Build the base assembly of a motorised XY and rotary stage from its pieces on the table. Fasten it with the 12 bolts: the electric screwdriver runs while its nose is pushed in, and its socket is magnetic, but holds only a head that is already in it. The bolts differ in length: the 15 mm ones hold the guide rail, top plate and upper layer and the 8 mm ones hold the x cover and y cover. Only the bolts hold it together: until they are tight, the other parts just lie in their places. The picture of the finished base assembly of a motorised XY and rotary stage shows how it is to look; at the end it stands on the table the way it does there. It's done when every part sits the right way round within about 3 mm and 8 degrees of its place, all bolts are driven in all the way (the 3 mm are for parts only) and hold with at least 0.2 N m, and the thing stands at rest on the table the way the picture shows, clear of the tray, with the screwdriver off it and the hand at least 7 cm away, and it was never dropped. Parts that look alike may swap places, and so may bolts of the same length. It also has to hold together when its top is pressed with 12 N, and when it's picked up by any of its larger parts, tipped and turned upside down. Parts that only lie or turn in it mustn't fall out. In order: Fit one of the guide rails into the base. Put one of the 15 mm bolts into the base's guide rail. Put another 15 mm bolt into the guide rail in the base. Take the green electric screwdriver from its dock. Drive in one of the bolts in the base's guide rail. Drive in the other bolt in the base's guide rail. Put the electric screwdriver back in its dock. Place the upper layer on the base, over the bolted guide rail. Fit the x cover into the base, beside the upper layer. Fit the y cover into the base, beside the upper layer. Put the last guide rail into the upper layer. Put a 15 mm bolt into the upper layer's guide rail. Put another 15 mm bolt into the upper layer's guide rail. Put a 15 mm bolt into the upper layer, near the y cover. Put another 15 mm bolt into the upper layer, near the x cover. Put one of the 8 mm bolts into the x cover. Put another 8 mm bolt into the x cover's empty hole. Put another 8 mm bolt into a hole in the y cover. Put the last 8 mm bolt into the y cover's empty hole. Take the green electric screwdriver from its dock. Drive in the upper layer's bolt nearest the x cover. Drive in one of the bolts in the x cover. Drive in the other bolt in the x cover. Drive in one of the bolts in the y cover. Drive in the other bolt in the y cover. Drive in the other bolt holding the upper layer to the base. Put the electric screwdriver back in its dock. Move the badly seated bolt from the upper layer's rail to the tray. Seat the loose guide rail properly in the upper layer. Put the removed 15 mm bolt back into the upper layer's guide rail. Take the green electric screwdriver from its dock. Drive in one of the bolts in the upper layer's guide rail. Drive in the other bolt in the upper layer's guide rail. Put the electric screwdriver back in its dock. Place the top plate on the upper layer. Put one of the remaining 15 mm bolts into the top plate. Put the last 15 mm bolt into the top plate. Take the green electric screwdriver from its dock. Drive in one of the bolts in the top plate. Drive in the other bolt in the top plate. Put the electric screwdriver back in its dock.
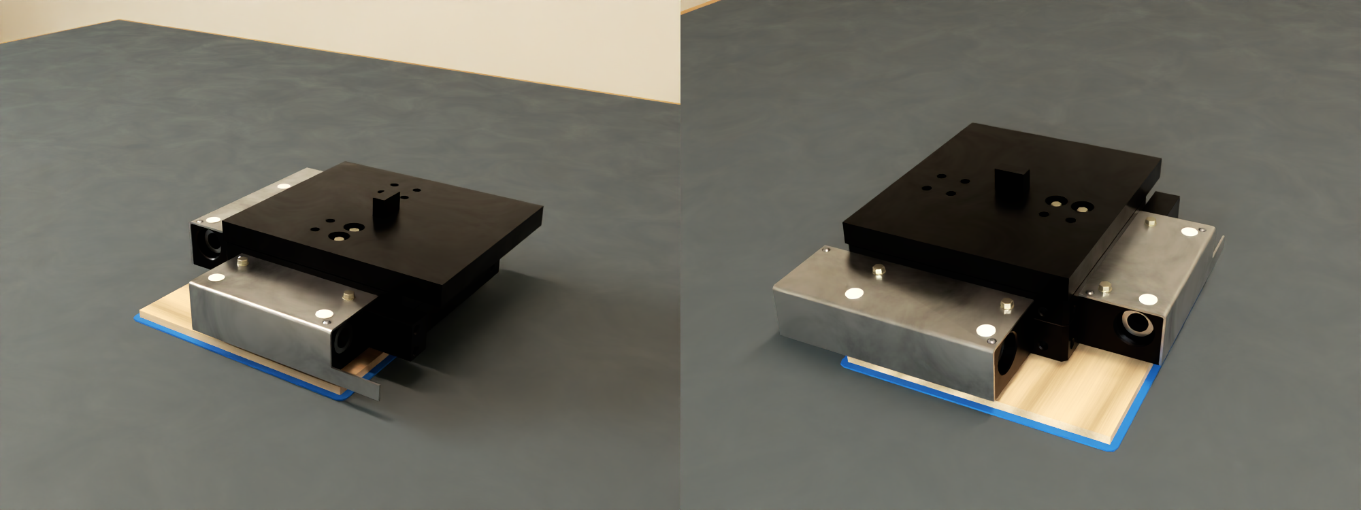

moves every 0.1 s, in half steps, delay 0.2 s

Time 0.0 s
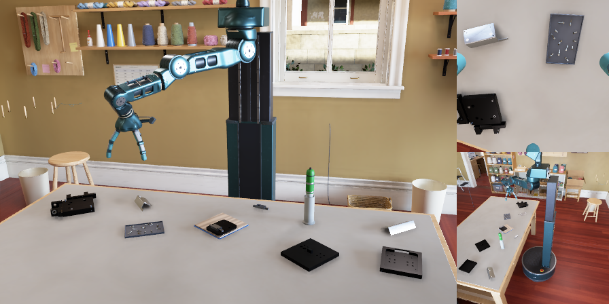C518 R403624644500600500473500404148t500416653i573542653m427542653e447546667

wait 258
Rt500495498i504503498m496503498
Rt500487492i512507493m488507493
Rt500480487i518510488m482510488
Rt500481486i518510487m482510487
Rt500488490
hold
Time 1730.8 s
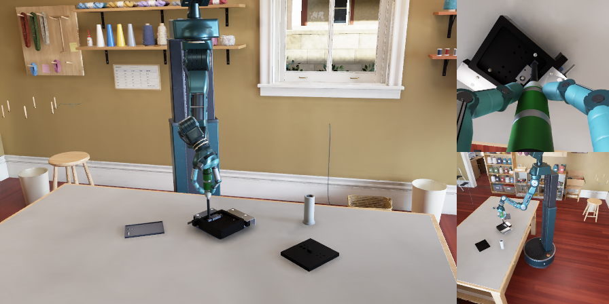C518 R477654620503600499422503562024t500480651i518510651m482510651e465624691

R500512500i476479482m523479483
Ri476479482m523479483
Ri476479482m523479483
Ri476479482m523479483
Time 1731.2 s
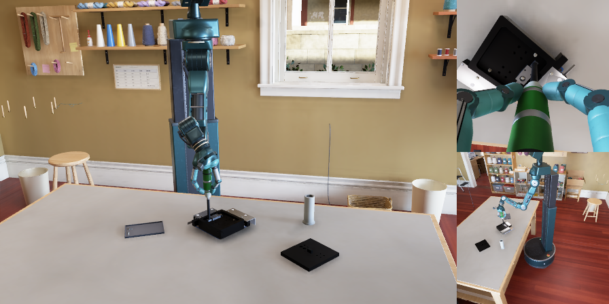C518 R477654620503600500422503562024t500480651i518510651m482510651e465624691

Ri476479482m523479483
Ri476479482m523479483
R499512502i476479482m523479483
Ri476479482m523479483
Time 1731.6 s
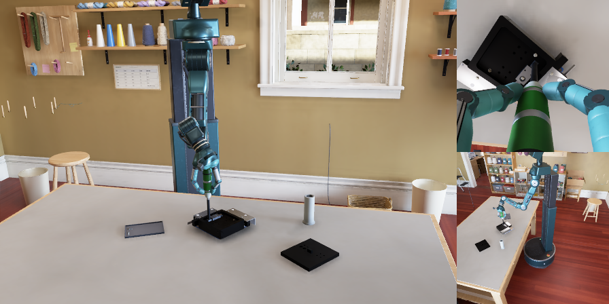C518 R477654620503600500422503562024t500480651i518510651m482510651e465624691

Ri476479482m523479483
Ri476479481m522479483
R500512500i476479482m523479483
Ri476479482m523479483
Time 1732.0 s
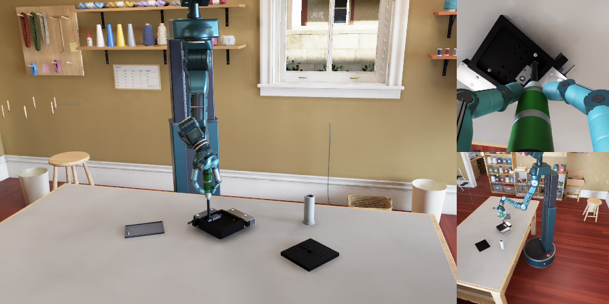C518 R477655620503600499421503562024t500480651i518510651m482510651e465624691

Ri476479482m523479483
Ri476479482m523479483
R500514500i476479482m523479483
Ri476479482m523479483
Ri476479481m523479483
R500512500i476479482m523479483
Ri476479482m523479483
Ri476479482m523479483
Rt500525485i476479481m523479483
Ri476479481m523479483
Rt500525486i476479482m523479483
Rt500524487i476479482m523479483
Ri476479482m523479483
Rt500524486i476479481m523479483
Rt500525486i476479481m523479483
Ri476479481m523479483
Ri476479482m523479483
Rt500524487i476479482m523479483
Ri476479482m523479483
Rt500524486i476479481m523479483
Rt500525486i476479481m523479483
Ri476479481m523479483
Ri476479482m523479483
Rt500524487i476479482m523479483
Ri476479482m523479483
Rt500524486i476479481m523479483
Rt500525486i476479481m523479483
Ri476479481m523479483
Rt500524486i476479481m523479482
Ri476479482m523479483
Ri476479481m523479482
Ri476479481m523479483
Ri476479481m523479483
Ri476479481m523479483
Ri476479481m523479483
Ri476479481m523479482
Ri476479481m523479482
Ri476479481m523479482
Ri476479481m523479483
Ri476479481m523479483
Ri476479481m523479483
Ri476479481m523479482
Ri476479481m523479482
Ri476479481m523479483
R500500500i476479481m523479483
R500482500i476479481m523479482
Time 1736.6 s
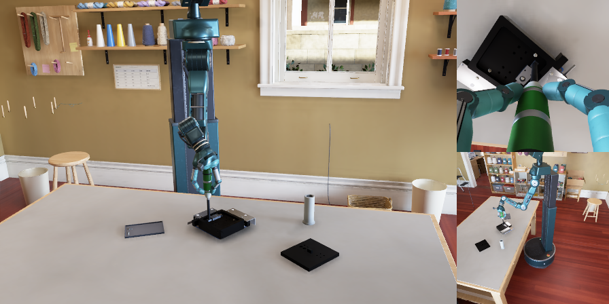C518 R477655620503600499422503562024t500480651i518510651m482510651e465624691

R500472500i476479481m523479482
R501466498i476479481m523479483
R499472502t500525486i476479481m523479483
Ri476479481m523479483
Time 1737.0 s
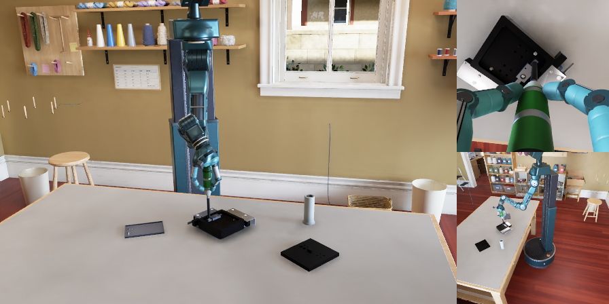C518 R477651620503600500422502562024t500480651i518510651m482510651e465624690

Ri476479481m523479482
R501498498i476479481m523479482
Ri476479481m523479482
Ri476479481m523479482
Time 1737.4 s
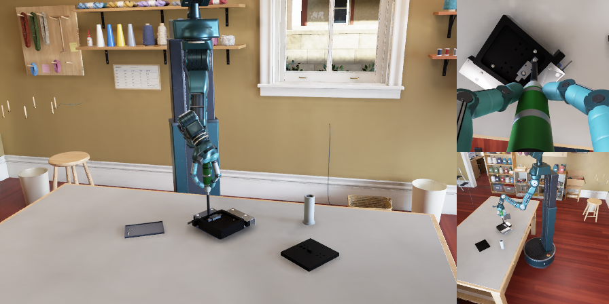C518 R477649620503600500422502562024t500480651i518510651m482510651e465623689

Ri476479481m523479482
Ri476479481m523479482
Ri476479481m523479482
Ri476479481m523479482
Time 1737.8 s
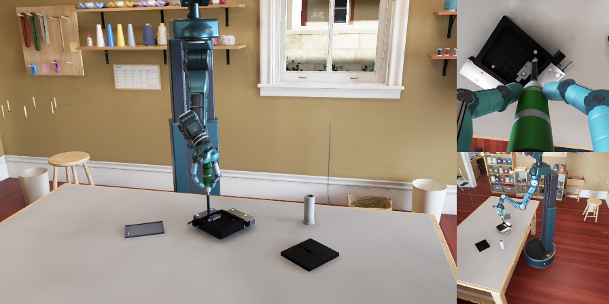C518 R477649620503600500422502562024t500480651i518510651m482510651e465623689

Ri476479481m523479482
Ri476479481m523479482
Ri476479481m523479482
Ri476479481m523479482
Ri476479481m523479482
Ri476479481m523479482
Ri476479481m523479482
Ri476479481m523479482
Ri476479481m523479482
Ri476479481m523479482
Ri476479481m523479482
Ri476479481m523479482
Ri476479481m523479482
Ri476479481m523479482
Ri476479481m523479482
Ri476479481m523479482
Ri476479481m523479482
Ri476479481m523479482
Ri476479481m523479482
Ri476479481m523479482
Ri476479481m523479482
Ri476479481m523479482
Ri476479481m523479482
Ri476479481m523479482
Ri476479481m523479482
Ri476479481m523479482
Ri476479481m523479482
Ri476479481m523479482
Ri476479481m523479483
Ri476479481m523479483
Ri476479481m523479482
Ri476479481m523479482
Ri476479481m523479482
Ri476479481m523479483
Ri476479481m523479483
Ri476479481m523479483
Ri476479481m523479482
Ri476479481m523479482
Ri476479481m523479483
Ri476479481m523479483
R506496502500498500500i476479481m523479483
R522492503500494500500i476479481m523479483
R545484504500488500500i476479481m523479483
R571476507500482500500i476479481m523479483
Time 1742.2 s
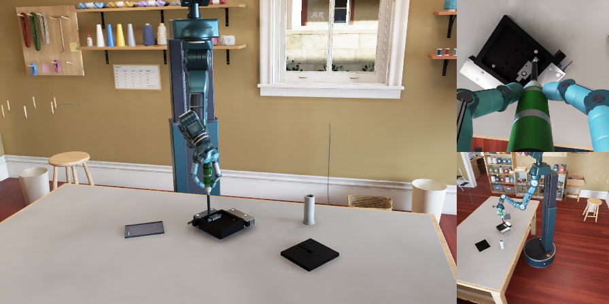C518 R478648620503600500421502561024t500480651i518510651m482510651e465623689

R589472511500478500500i476479481m523479482
R599472512500476500500i476479481m523479482
R600470510500476500500t500524487i476479481m523479483
R602470511501476498500i476479481m523479483
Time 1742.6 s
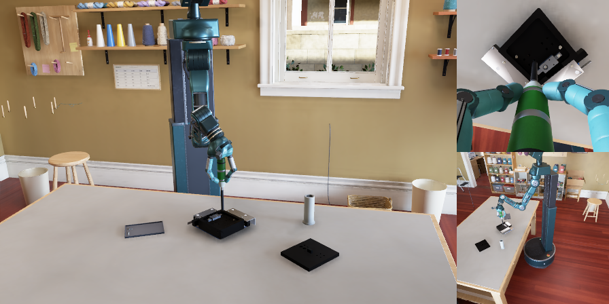C518 R493644622502600500414502550024t500480651i518510651m482510651e470622687

R601470513501474498500t500525486i476479481m523479482
R603472513501474498500i476479481m523479482
R604474512498474499500i476479481m523479482
R604476512498474499500i476479481m523479482
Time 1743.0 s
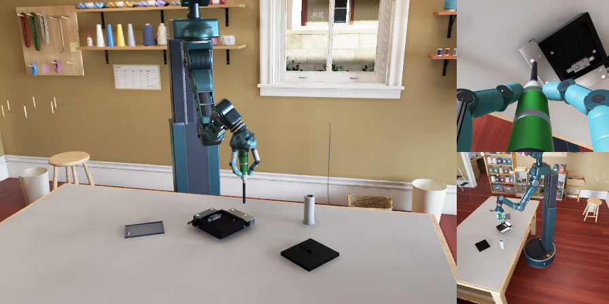C518 R514638624503600501406502534024t500480651i518510651m482510651e479618682

R604478512501474498500i476479481m523479482
R606480512501474498500i476479481m523479482
R606482510501474498500i476479481m523479482
R606484510499474497500i476479481m523479482
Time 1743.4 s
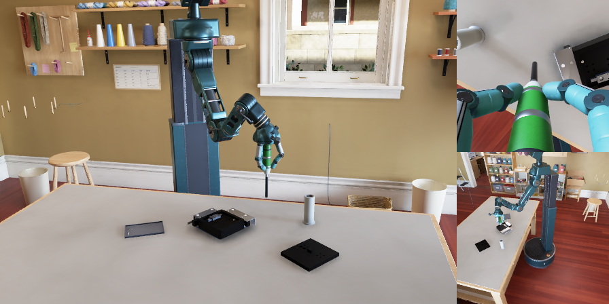C518 R536634627502600502401502516024t500480651i518510651m482510651e490613678

R606484510499474497500i476479481m523479482
R606484512498474499500i476479481m523479482
R601486513500476500500i476479481m523479482
R589494511501478498500i476479481m523479482
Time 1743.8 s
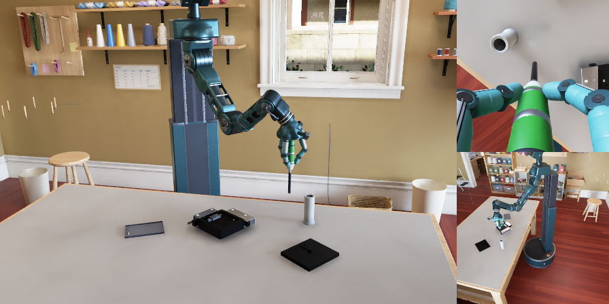C518 R558631629502600502400502498024t500480651i518510651m482510651e502605675

R568506506499484497500i476479481m523479482
R537520502499490497500i476479481m523479482
R513526500i476479481m523479482
R500518500i476479481m523479482
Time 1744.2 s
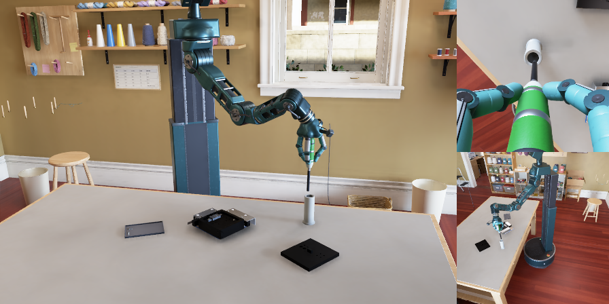C518 R575631631502600502401502484024t500480651i518510651m482510651e513594674

Ri476479481m523479482
Ri476479481m523479482
Ri476479481m523479482
Ri476479481m523479482
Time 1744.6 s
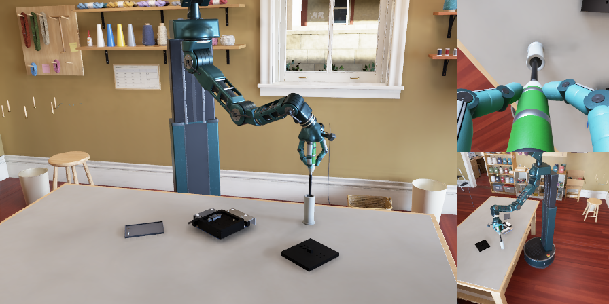C518 R575635631502600502402503483024t500480651i518510651m482510651e514594674

Ri476479481m523479482
Ri476479481m523479482
Ri476479481m523479482
Ri476479481m523479482
Ri476479481m523479482
R500510500i476479481m523479482
R500532500i476479481m523479482
R497556501i476479481m523479482
R497572501i476478481m523479482
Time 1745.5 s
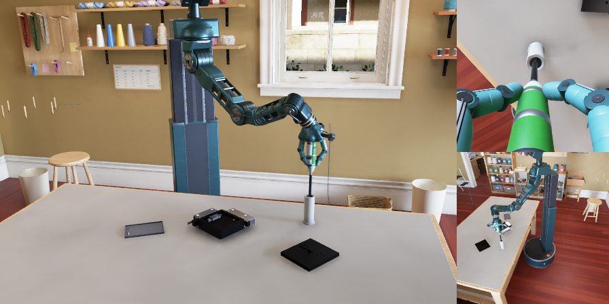C518 R575635631503600502402503483024t500480651i518510651m482510651e514595674

R497578501i476478481m523479482
R499578502i476478481m523479482
R499566502498500499500i476478481m523479482
R499550502i476478481m523479482
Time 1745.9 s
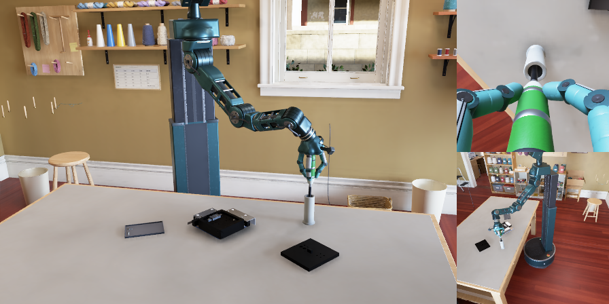C518 R575649631502600502402503483024t500480651i518510651m482510651e512597676

R500532500i476478481m523479482
R500522500i476478481m523479482
R498514499i476478481m523479482
Ri476478481m523479483
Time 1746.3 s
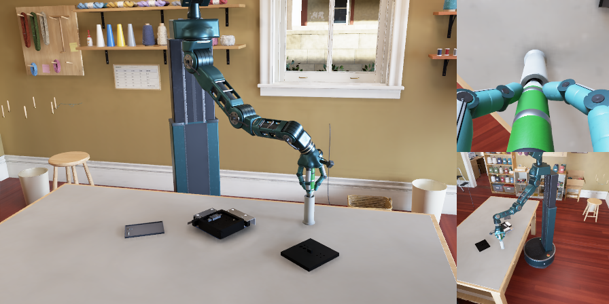C518 R575661631502600502401503483024t500480651i518510651m482510651e512598676

Ri476478481m523479482
Ri476478481m523479482
Ri476478481m523479482
R500500500t500519490i480485487m519486488
Rt500507497i493494496m506494496
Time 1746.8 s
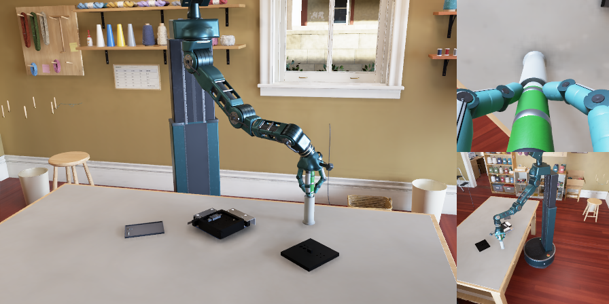C518 R575663631503600502402503483024t500480651i518510651m482510651e512598676

Rt500499500i501500500m499500500
Rt500499500
Rt500499500i501501500m499501500
Rt500498500i501501500m499501500
Rt500494500i505503500m495503500
Rt500488500i511506500m490506500
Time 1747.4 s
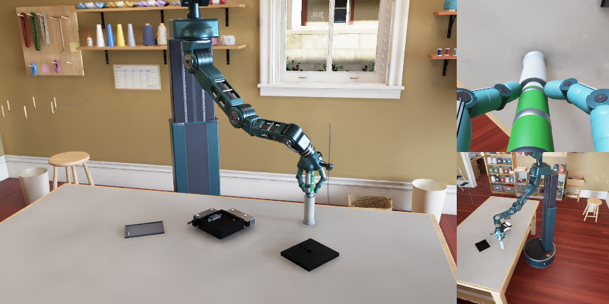C518 R575663631503600501402503483030t500477652i520512652m480512652e512598676

Rt500485501i513507501m487507501
Rm490506501
hold
Rt500498500
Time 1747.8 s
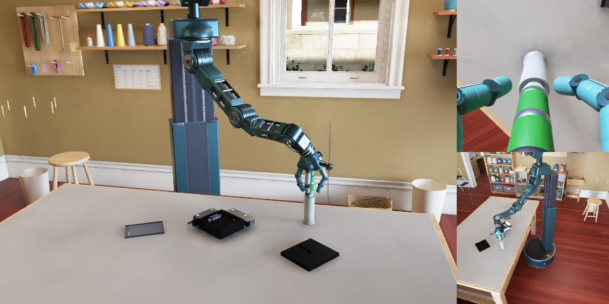C518 R575663631503600501402503483055t500464652i531518652m469518652e512598676

hold
Ri501501500
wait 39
R500494500
R500476500
R498454499
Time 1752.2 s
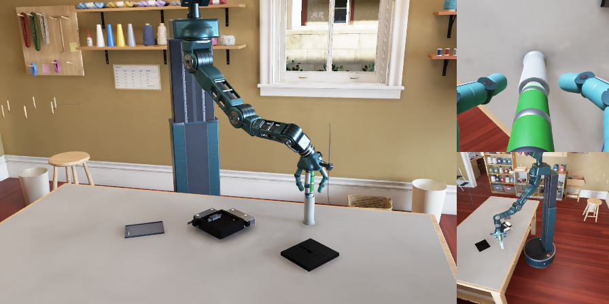C518 R575663631503600502402503483063t500460652i535520653m466520652e512598676

R498432499
R497418501
R498410499
R499410497
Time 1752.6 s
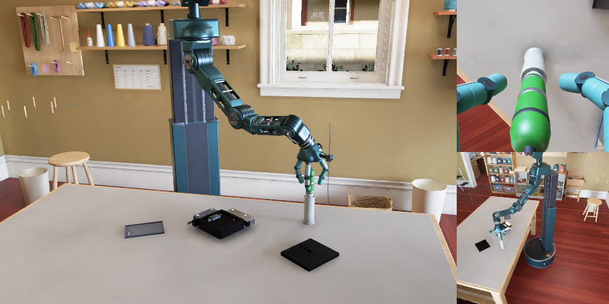C518 R574652631503600501402503483063t500460652i535520653m466520652e511599676

R499414497
R499428497
R499450497
R498468499
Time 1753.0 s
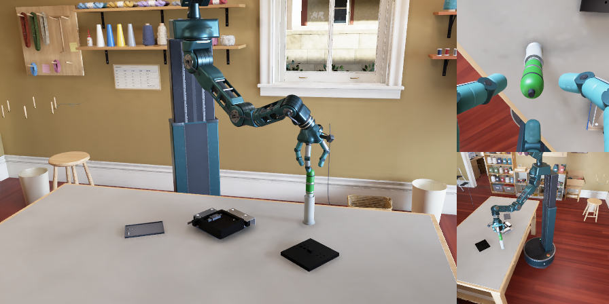C518 R574634630503600501402503483063t500460652i535520653m466520652e513596675

R500486500
R500496500
hold
hold
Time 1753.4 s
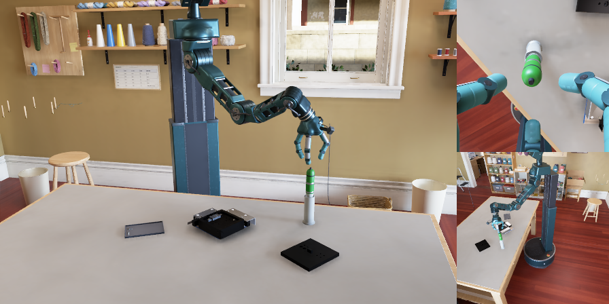C518 R574629630503600501402503483063t500460652i535520653m466520652e514593673

hold
Rt500492501i506504501m493504501
Rt500469502i525514501m475515501
Rt500448493i545526493m455526493
Rt500448485i547527486m450529485
Rt500463483i537521483m463521483
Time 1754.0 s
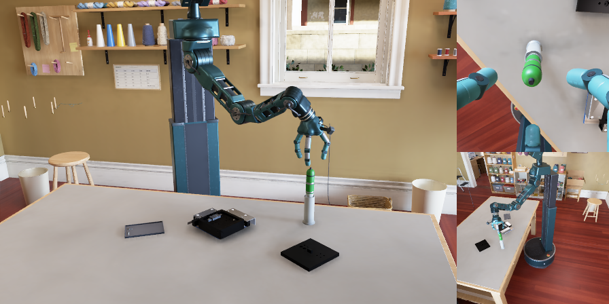C518 R574629630503600502402503483100t500440655i549529655m451529654e514593673

Rt500481489
hold
Rt500497496
Rt500500498
